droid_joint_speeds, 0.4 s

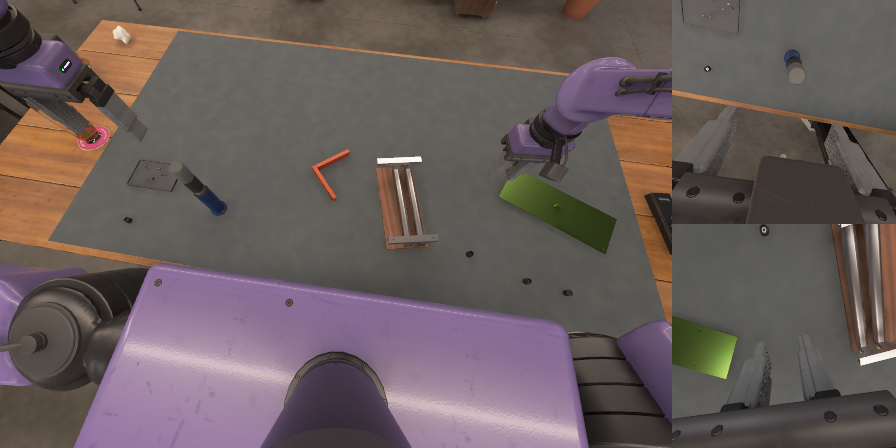R joints 154 36 8 112 -31 -61 37, 462 -317 202, 0 0 -100, -7 100 0, 30. L joints 108 95 103 121 -3 -161 100, 341 419 358, 0 0 -100, -1 -100 0, 94. Torso joints 742. Base. Camera 106 9 672, 36 5 -93, 14 -99 0

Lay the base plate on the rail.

[-0.06, 0.47, -0.08, -0.34, -0.23, -0.28, -0.89, 0.68, 0.01, 0.01, -0.02, 0.00, -0.03, 0.03, -0.03, 0.00, 0.003, 0.000, 0.000, 0.000]
